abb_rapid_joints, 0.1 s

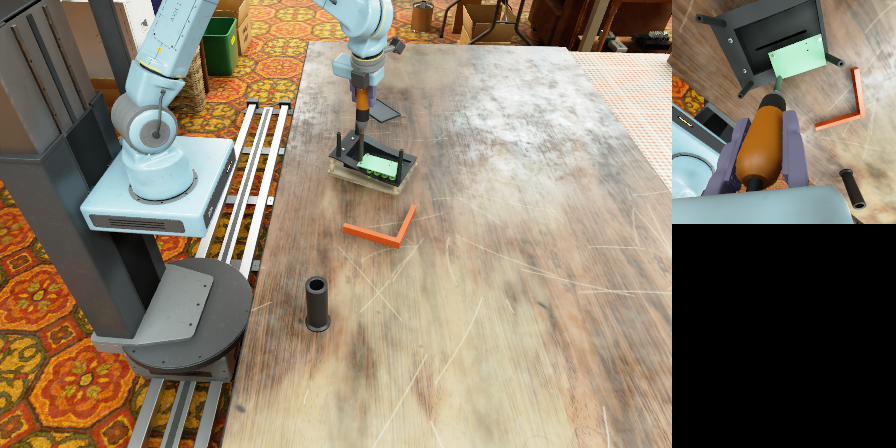R joints -43 31 -59 98 17 79 67, 558 53 993, 8 16 -98, 89 -46 0, 30. Torso joints 429. Base. Camera 569 -882 1508, -6 72 -69, 100 9 0
MoveAbsJ [-42.9,31.4,-58.8,98.1,17.3,79.1,67.0], vmax, fine, tool0;
g_MoveTo 29.7;
Set_torso [429.2];
Set_base [0.0,0.0,0.0];

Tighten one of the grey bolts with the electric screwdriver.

MoveAbsJ [-42.9,31.8,-58.5,98.2,17.7,78.8,67.0], vmax, fine, tool0;
g_MoveTo 20.0;
Set_base [0.0,0.2,0.0];
